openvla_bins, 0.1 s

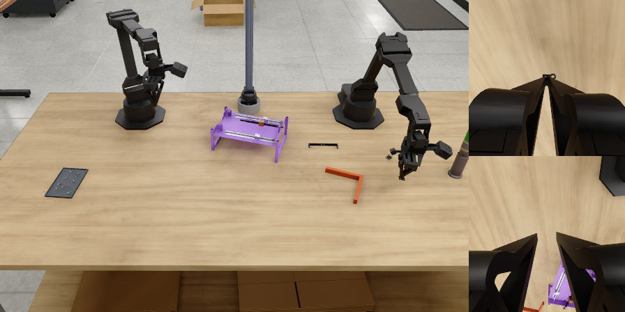R -268 -187 1373, -1 81 59, 4 -59 80, 24. L 560 60 1327, 1 78 63, 29 -60 74, 3. Camera 956, -1 -78 -63

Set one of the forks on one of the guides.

128 128 128 128 128 128 94 114 125 123 128 128 128 0
